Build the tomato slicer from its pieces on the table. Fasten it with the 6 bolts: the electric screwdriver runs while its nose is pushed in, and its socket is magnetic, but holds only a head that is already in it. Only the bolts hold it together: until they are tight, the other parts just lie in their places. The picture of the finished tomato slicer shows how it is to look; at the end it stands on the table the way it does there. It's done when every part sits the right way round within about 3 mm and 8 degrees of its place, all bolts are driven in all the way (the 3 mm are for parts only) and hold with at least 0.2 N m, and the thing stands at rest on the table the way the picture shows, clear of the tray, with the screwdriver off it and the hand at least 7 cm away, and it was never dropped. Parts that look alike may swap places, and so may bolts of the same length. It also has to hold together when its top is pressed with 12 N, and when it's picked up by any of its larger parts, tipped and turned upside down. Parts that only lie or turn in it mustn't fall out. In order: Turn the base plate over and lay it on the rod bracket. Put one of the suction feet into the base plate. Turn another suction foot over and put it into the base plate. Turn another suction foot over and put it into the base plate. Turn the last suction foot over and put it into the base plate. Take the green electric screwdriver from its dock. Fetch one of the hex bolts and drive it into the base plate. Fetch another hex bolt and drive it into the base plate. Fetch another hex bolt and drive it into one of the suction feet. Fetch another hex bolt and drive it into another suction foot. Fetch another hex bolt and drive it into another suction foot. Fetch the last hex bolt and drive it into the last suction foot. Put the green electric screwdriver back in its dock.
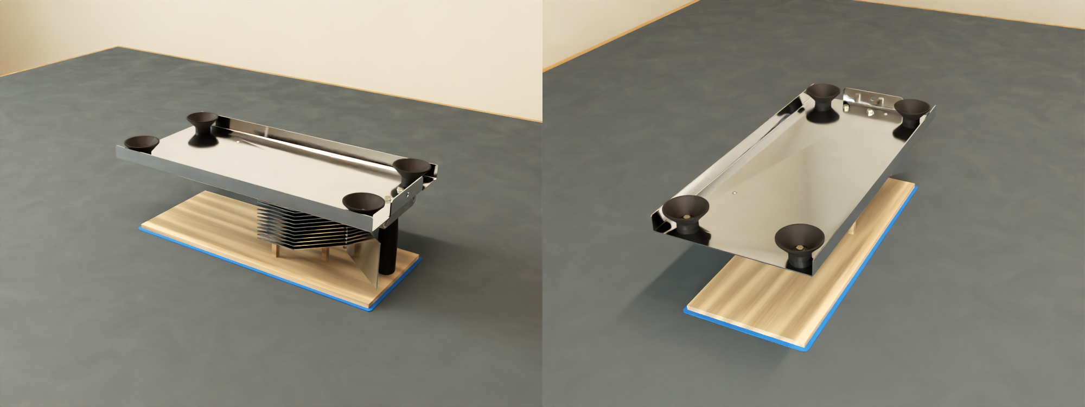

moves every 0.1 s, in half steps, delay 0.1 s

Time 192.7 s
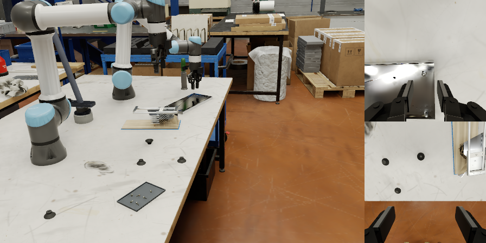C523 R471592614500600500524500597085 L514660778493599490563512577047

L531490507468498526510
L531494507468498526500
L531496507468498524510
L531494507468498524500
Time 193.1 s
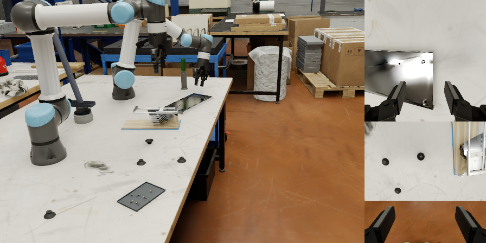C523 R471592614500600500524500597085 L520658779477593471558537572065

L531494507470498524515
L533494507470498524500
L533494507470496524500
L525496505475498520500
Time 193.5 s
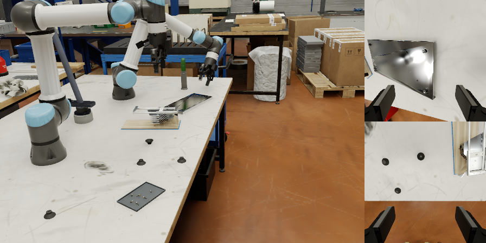C523 R471592614500600500524500597085 L528656781462577449547564561085

L518496503480498517500
L510498499488500510500
L504500499495500504500
L500500500
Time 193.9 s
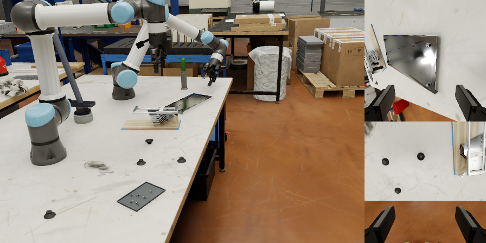C523 R471592614500600500524500597085 L530656781456569442542572555085

hold
hold
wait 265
L497506497500500500472
L490522486
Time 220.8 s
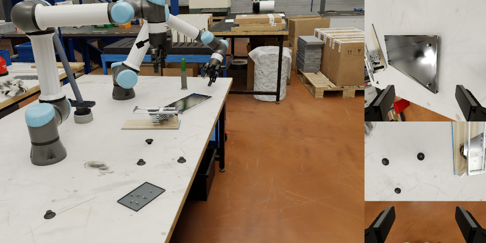C523 R471592614500600500524500597085 L530656781457569442542573555081

L485538477500500500460
L484546476500498500469
L485544477500498500480
L488536483
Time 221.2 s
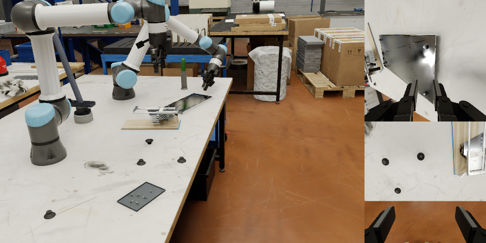C523 R471592614500600500524500597085 L526665776457568441541573555020

L493528490
L494524494
L494520495
hold
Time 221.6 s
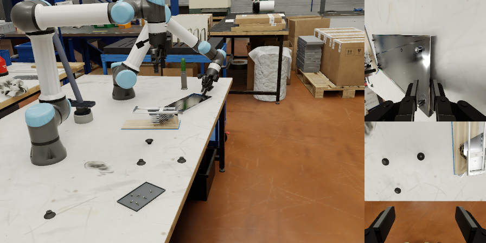C523 R471592614500600500524500597085 L525671774457568441541573555020

L500502500
hold
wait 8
L499500498
L499500496
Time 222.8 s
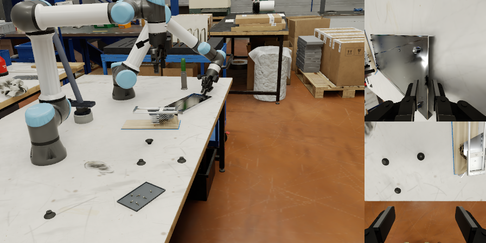C523 R471592614500600500524500597085 L525671774457568441541573555020

L496502495
L493502490
L492496486
L492486488497500503500
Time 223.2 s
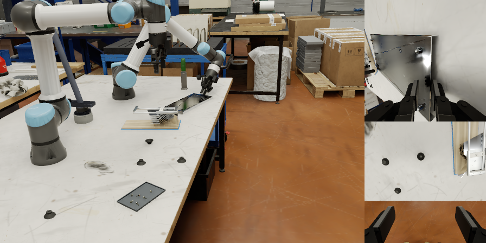C523 R471592614500600500524500597085 L524671772457568441541573555020

L496474493491500505500
L499466496486500508500
L496454495485500513500
L492436488486500510500
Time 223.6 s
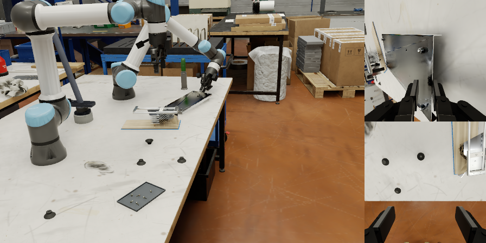C523 R471592614500600500524500597085 L523664771453561436536580549020

L488418483490500507500
L483414480
L480416477499500502503
L479418473
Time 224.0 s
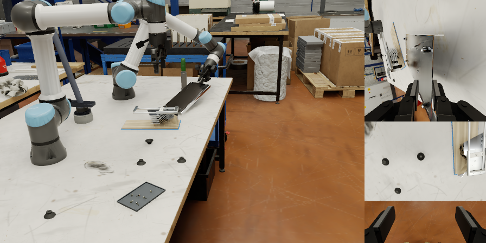C523 R471592614500600500524500597085 L519646766452557433534582546024

L476420468500502500492
L472424463
L468426457505500496493
L465432454514500490500
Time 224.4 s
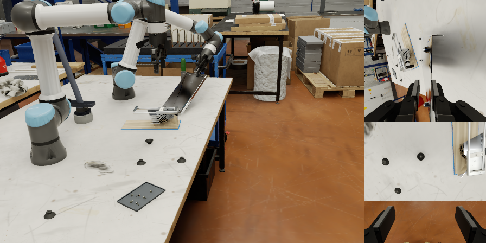C523 R471592614500600500524500597085 L513629758452559435535581547014

L462438451520500483497
L460446445524500482500
L459452439528500481500
L455456434527500479500
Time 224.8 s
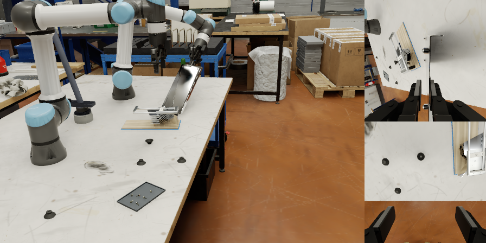C523 R471592614500600500524500597085 L505617746461575447545566560012

L452458433527500479497
L449464434527500479505
L452470437525500480500
L459478448520500483500
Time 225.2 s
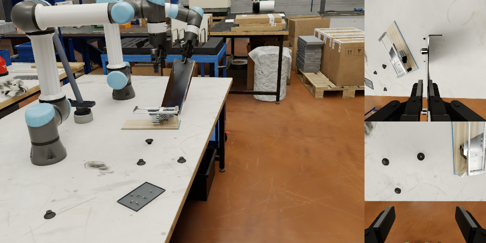C523 R471592614500600500524500597085 L495610734472588462553548570007

L470486463515500489500
L486492481
L496498495
hold
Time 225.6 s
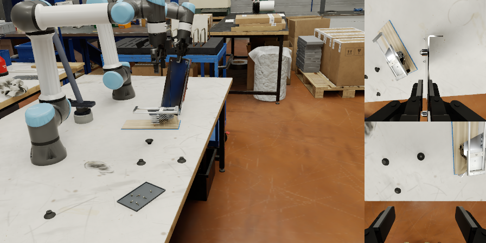C523 R471592614500600500524500597085 L490607727478593470556537574007

L500500500500500500493
hold
hold
hold
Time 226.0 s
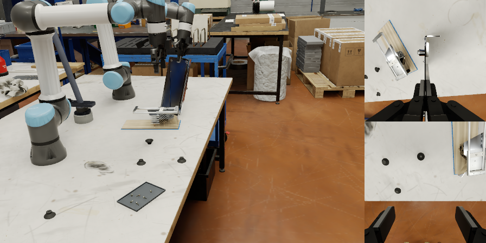C523 R471592614500600500524500597085 L490607727478593470556537574001

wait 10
L504494505503502497500
L512482513508504491500
L519472521512508486500
L524472524517512480500
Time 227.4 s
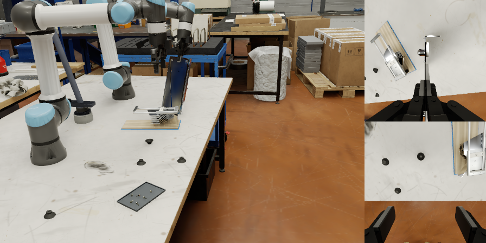C523 R471592614500600500524500597085 L492605729482595475559531575001

L527476525519512480500
L527482527519512480500
L527490527519512480500
L525496526519512480500
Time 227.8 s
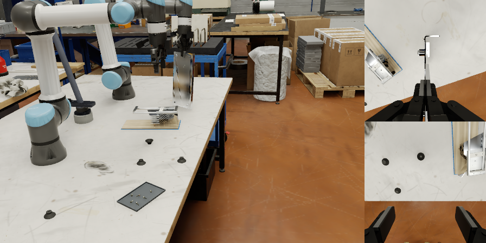C523 R471592614500600500524500597085 L498601735495599490569511572001

L525498526519512480500
L525500526518512478500
L525504526520512477500
L527508525520512477500
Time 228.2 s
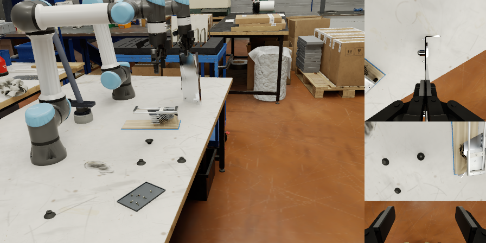C523 R471592614500600500524500597085 L503601741510599504575490565001

L526512523521512479500
L524516524521512479500
L520518523517510480500
L516520518512508486500
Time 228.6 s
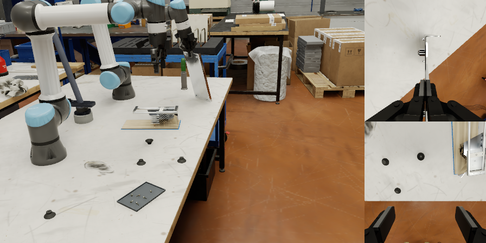C523 R471592614500600500524500597085 L509605746526595516578469555001

L509514510510506491500
hold
L500498500
hold
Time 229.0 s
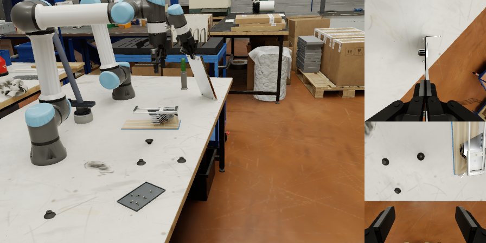C523 R471592614500600500524500597085 L510607748531593520578463551001

hold
L500496500
L501500502501500498514
L503502503
L503502503
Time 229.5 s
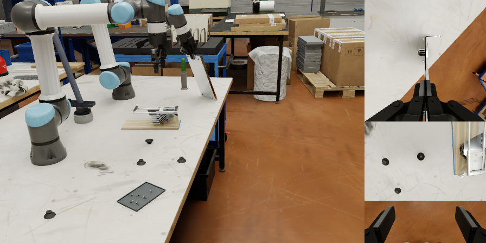C523 R471592614500600500524500597085 L511608748532593520577462551001

L502498501500500500500
L492502494503500495503
L471510482509500487500
L453520470514500479500
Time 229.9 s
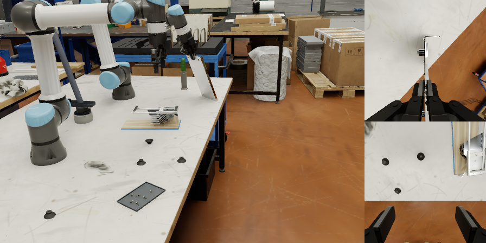C523 R471592614500600500524500597085 L510609747534592521577460551008

L441530464517500474500
L438536460519500473505
L440542460519500473500
L442548461516500476507
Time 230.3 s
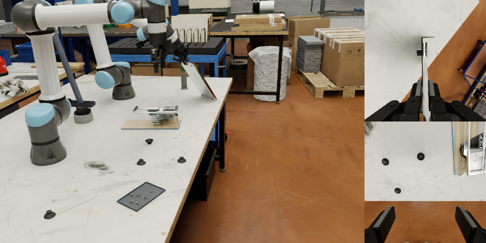C523 R471592614500600500524500597085 L497615739550580532567441544014

L445550462511500482500
L450554465505500490503
L455560468
L460566472
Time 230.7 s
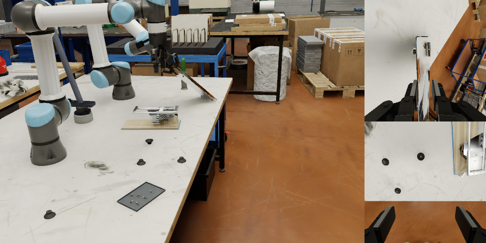C523 R471592614500600500524500597085 L486625732559572538560430540020

L463572476
L466576479
L469576482
L472578483
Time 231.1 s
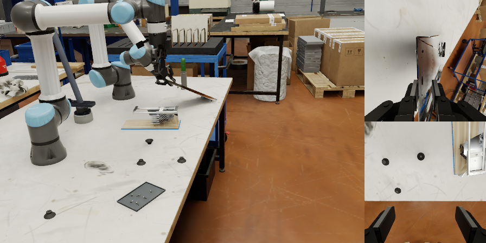C523 R471592614500600500524500597085 L477642726559572538560430540020

L475578487
L480574489
L487568491
L494558494
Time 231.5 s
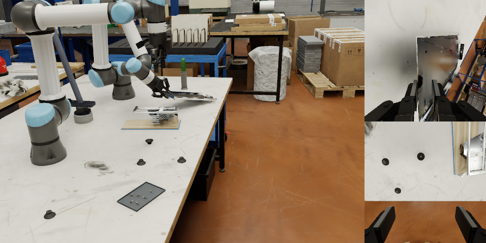C523 R471592614500600500524500597085 L472659723559572538560430540020

L496550495
L497540497
L494530495
L492520494500500500500
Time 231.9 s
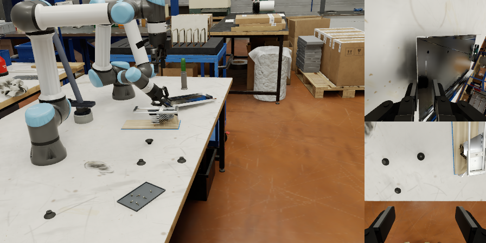C523 R471592614500600500524500597085 L471669722558572538560431540020

L491512492
L488506489
L486502488
L482492489
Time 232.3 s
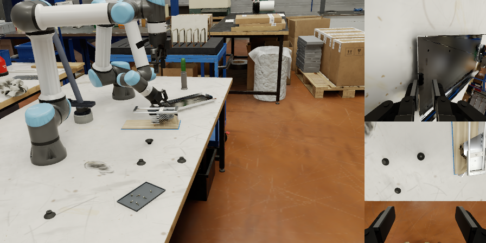C523 R471592614500600500524500597085 L468671720558572538560430540020

L477484486
L481482487
L492490494
hold
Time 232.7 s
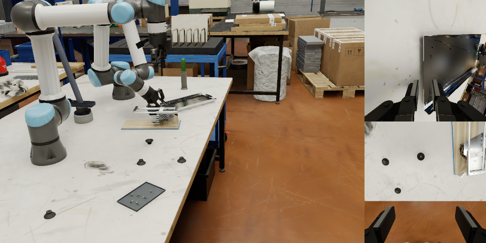C523 R471592614500600500524500597085 L465668718559572538560430540020

hold
hold
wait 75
R499506509501500504500 L501488502500498500504
R494518527501498510500 L501464504498496501500
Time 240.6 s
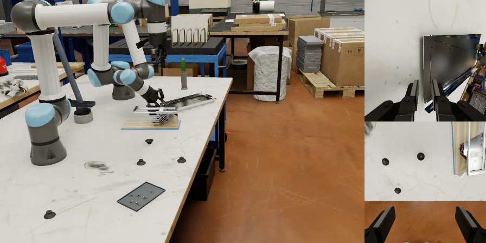C523 R471592615499600500524500597085 L465667718558572538560431540022

R491534547503494516500 L505448509494488502505
R492546563504494522500 L509452516489478503500
R491554574504494528500 L515462521483470505505
R487556581505492530500 L515468523480466504500
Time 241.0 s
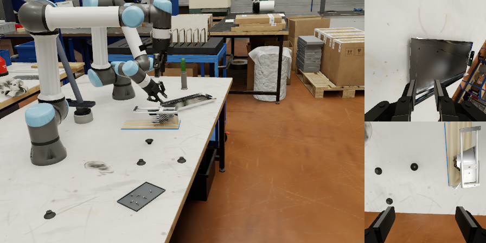C523 R469602628483599502520501598085 L466658721551576540554436554032

R486558584507492529500 L516470524480464504506
R487556581507492529500 L517472522483466505500
R491556580507492529500 L519472521483466505505
R492550576507494529500 L517472522482466503500
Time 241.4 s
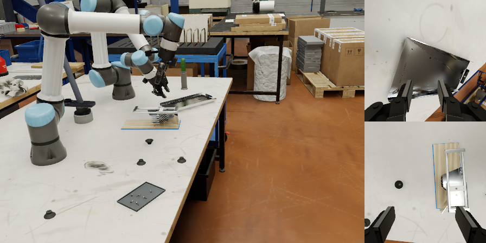C523 R467614646462592504513501599085 L470651726538583540539446575043

R494544569506494525500 L515472523482466503506
R494538556504494522500 L517472520480466504500
R495526537504496513500 L518470519480468504506
R498512515502500506500 L517470522483468505500
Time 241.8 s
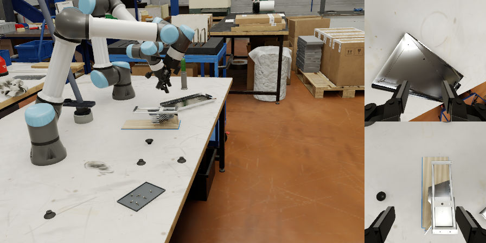C523 R465622657449586504509501600085 L473646730528589536522458588055

L517470522483466505505
L517470520482466503500
L515472521482468503505
L515470521481468506500
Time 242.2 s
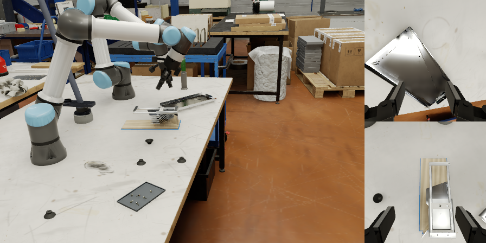C523 R465623658447585505510500600085 L477639735516595527497473596066

L515472521481466506506
L517472520482466503500
L519474521482468503505
L519472521482468503500
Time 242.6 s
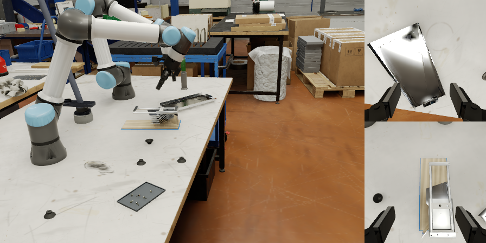C523 R465623658448585505510500600085 L481633740507598516473486595078

L517470522481466506508
L515472521483468505500
L516474518484470503500
L512480513486476502500
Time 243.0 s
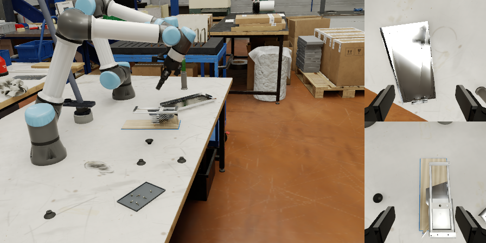C523 R465622658448585505510500600085 L484626744502600504451498587085

L507488508490486503500
L505496503496494501500
L502500501
hold
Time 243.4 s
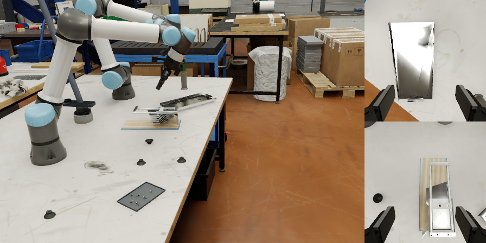C523 R465622658448585505510500600085 L485625745501600499445501583085

hold
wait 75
L500502500500500500490
L502520506
L507544515500500500474
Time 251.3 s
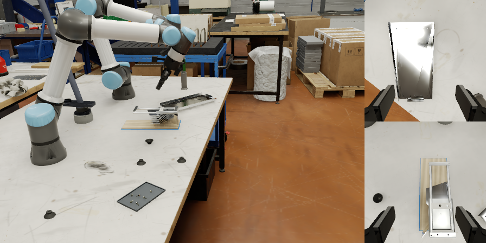C523 R465622658448585505510500600085 L486625745501600500445501584079

L511564522
L513578529500500500486
L514586531
L513588529500498500487
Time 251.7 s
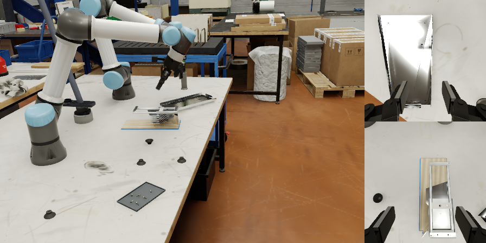C523 R465622658448585505510500600085 L488640751500600500445500584044

L510582526
L508576525501500498500
L507560517501500498496
L505546509501500498495
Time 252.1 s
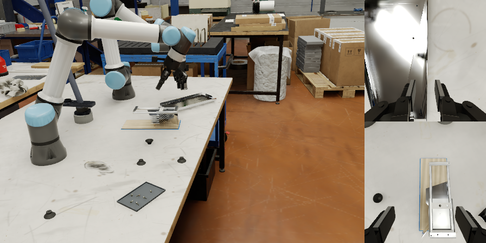C523 R465623658448585505510500600085 L490657756500600500445500583025

L503534503
L499532502
L499530502
L501530502
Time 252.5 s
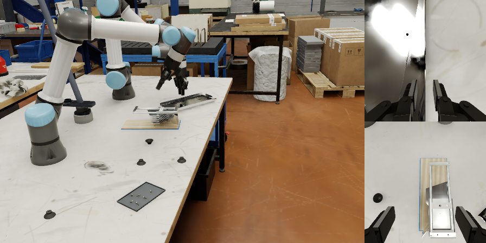C523 R465622658448585505510500600085 L491665757500600500445500583024

L500528500500500500503
L500524500500500500503
L500514500500500500494
hold
